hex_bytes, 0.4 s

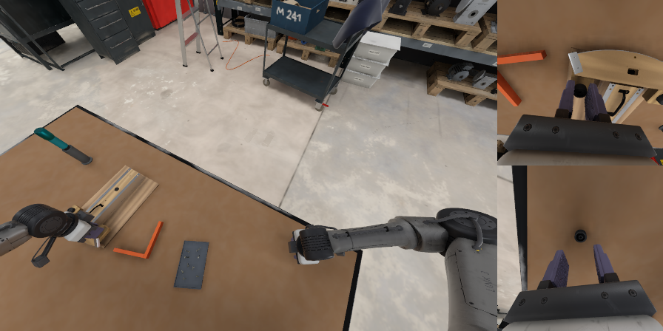R 176 657 42, 0 100 1, 5 1 -100, 44. L -553 632 96, 1 100 0, -89 0 46, 21. Base. Head 0 60. Camera 710, 0 87 50, 100 0 0

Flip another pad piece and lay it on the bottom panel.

80080080080080080089480D7F887E800800800D72800800800800800
